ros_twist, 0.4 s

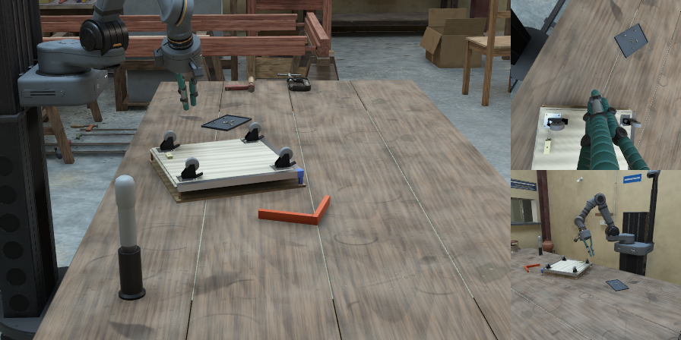R 419 -131 145, 3 45 -89, 31 84 44, 13. Base. Camera 570 -2143 649, 1 94 -33, 100 -2 -1

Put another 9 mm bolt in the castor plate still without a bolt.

twist: {linear: {x: 0.107, y: 0.196, z: -0.012}, angular: {x: -0.36, y: -0.45, z: 1.18}}
gripper: {position: 0.013}
cmd_vel: {linear: {x: 0.000, y: 0.000}, angular: {z: 0.000}}
